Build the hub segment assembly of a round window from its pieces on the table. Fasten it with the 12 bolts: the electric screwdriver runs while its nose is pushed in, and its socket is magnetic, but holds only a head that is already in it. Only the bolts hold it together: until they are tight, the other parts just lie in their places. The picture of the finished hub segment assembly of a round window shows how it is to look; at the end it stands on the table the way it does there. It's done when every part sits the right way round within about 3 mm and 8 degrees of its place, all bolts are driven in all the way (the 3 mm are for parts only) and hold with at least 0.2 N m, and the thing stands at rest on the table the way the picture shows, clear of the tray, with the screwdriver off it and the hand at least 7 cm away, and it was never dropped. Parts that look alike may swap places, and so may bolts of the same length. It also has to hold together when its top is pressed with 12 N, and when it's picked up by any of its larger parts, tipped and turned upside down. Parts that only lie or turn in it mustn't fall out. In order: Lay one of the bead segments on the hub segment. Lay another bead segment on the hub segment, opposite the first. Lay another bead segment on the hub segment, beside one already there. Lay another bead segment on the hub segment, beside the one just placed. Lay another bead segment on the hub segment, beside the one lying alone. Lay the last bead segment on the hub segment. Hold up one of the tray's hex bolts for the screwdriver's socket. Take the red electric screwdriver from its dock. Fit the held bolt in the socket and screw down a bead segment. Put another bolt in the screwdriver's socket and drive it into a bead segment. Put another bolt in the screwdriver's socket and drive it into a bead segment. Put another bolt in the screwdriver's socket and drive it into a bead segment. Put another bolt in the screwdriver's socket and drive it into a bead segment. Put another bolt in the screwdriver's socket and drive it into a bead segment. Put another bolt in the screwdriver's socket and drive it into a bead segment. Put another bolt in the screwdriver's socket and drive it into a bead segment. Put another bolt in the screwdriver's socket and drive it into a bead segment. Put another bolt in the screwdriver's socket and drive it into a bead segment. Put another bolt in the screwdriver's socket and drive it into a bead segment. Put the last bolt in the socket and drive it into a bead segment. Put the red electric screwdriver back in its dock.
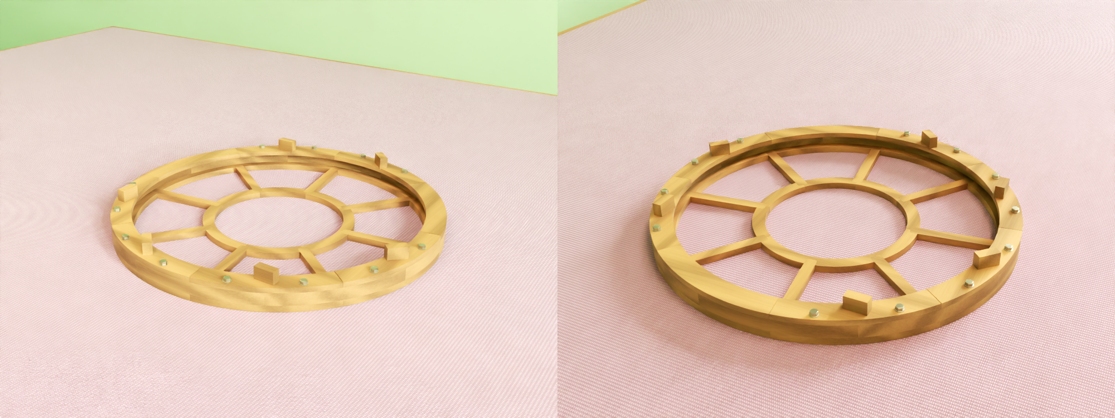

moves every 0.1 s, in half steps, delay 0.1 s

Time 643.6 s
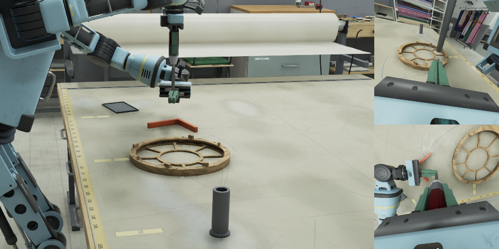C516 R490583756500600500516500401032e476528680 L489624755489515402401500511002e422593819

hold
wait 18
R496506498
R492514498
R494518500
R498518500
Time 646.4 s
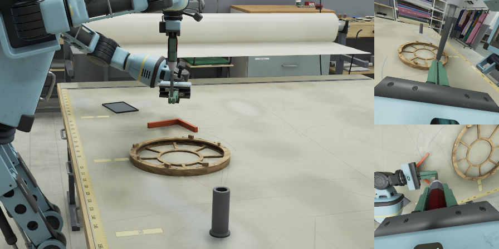C516 R489588755500600500494500400032e477530680 L489625755489515402401500511002e422593819

R498500502500616500500
R498500500500618500500e496482502
R496500500500608500500
R498500500502530500500
R498498498502440500500
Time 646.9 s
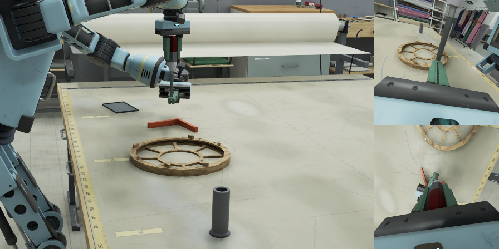C516 R489588756500600499414500450032e476526681 L489625755489515402401500511002e422593819

R500500498500394502500
R500502500500384502500e502514500
R500502502500382500500
R500500502500386500500
R498504500500426502500
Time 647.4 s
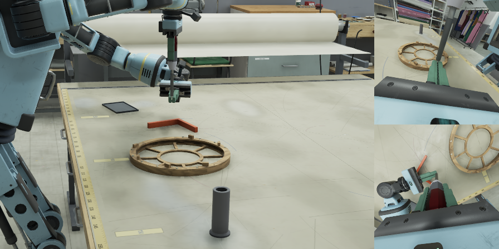C516 R489588756501600500493500400032e476528680 L489624755489515402401500511001e423592818

R500498500500472502500
R500498500500494500500
hold
hold
hold
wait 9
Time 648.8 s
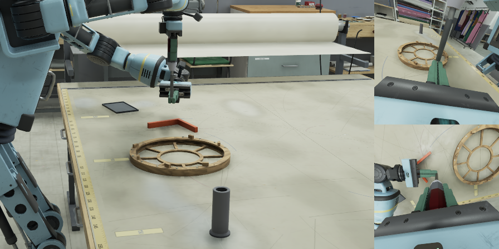C516 R489589756500600500516500401032e477530680 L489625755489515402401500511002e422592818

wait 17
L500500500500500500515
L500500500500500500510
hold
hold
hold
R498494500 L500498508
R500490498 L501498518
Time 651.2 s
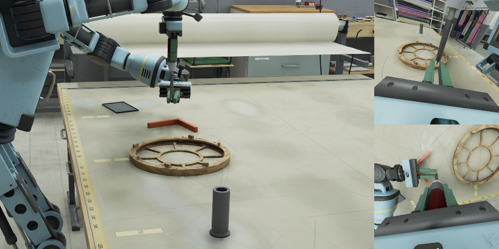C516 R489589756500600500516500401032e477530680 L489625755489515402401500511012e422592818

R507482478 L503496526
R518482455 L503494530500500498518
R529492429 L496494538507502484500
R536506409 L490496542515506471500
R538516402e514502406 L484498539524510455500
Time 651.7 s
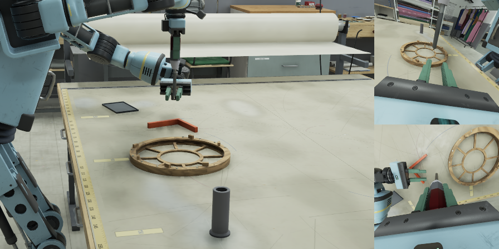C516 R493586747500600500516500401032e479529671 L489624762490517402401504511030e422591821

R536518399 L481500533528516443500e474478553
R536518401 L479500529530522441500
R538512406 L481492527531524439500
R538524404 L477506521532528443500
R538518404 L479502519532532445500
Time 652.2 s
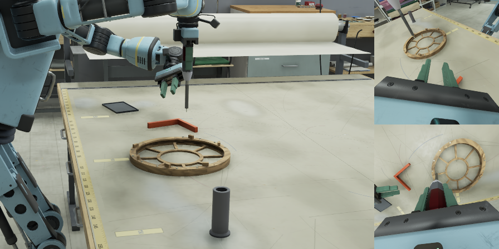C516 R503591721500600500516500401032e480531647 L485623771491546412417545533030e415585833

R536514401 L479498519532536449500
R534518399 L477500519532538451500
R536518399 L477498519532542453500e491470524
R536520401 L477498519532546457500
R536520401e476510441 L477496517534548461500
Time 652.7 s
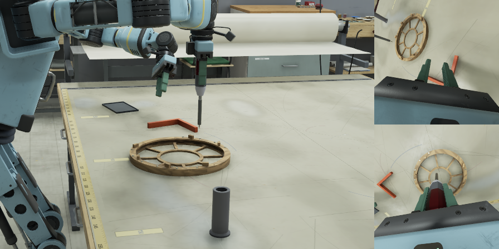C516 R513596694500600500516500401032e476535626 L479623777493574433462560570030e411578841

R534522403 L477496517534550463500
R534524411 L475496517533552467500
R531530423 L473498517535554471500
R522536445 L473498517535556473500
R511540466 L475494519535556477500
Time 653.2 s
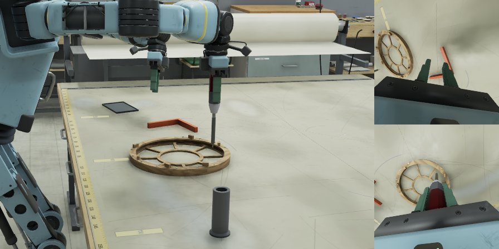C516 R522604670500600500516500401032e471539613 L472622781496593463519538591030e410572844

R503534484 L475492519533554483500e510474502
R500522494 L475492519530550489500
R500510500 L477492517526542493500
L482494511522534495500
L488496507514524497500
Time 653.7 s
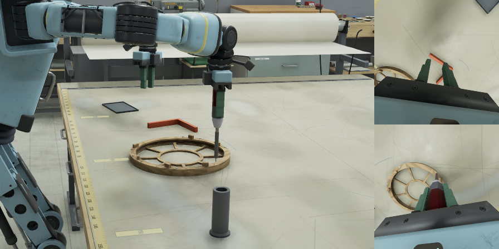C516 R524612665500600500516500401032e470543611 L466620786499600492563507577030e412567845

R500496500 L492498506508514500500
hold
L498498500
hold
hold
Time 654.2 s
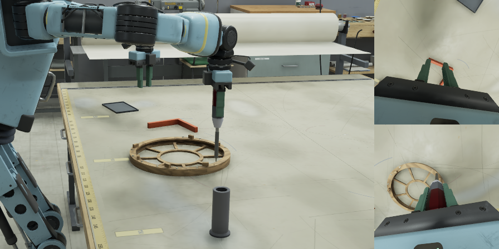C516 R524611665500600500516500401032e470543611 L464620787500600499572500569030e413565845

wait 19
R498500500
R494504500
R492508498
R494508498e498496500
R498506500
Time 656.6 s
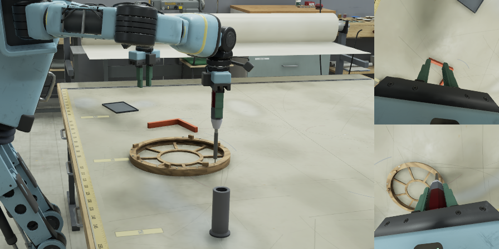C516 R523613665500600500516500401032e469543611 L464620787500600499572501569030e413565845

hold
R498506500 L498504500500500500500
hold
hold
hold
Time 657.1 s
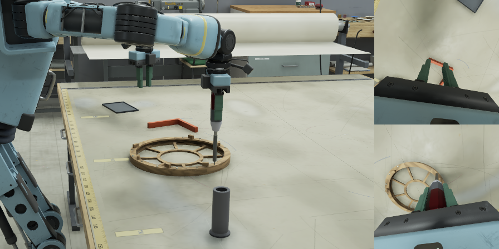C516 R523614665500600500516500401032e469543611 L464620787500600499572500569030e412565845

hold
hold
R498500500
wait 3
R500498502
hold
R500500500
